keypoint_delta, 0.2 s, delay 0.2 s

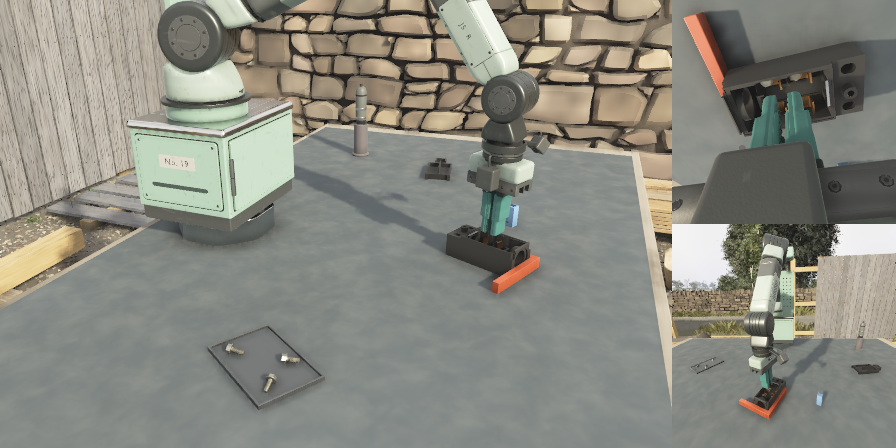R 268 401 913, -1 100 3, -67 -3 74, 9. Camera 476, 0 40 92, 100 1 0

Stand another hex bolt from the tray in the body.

R435486431503501518493491543
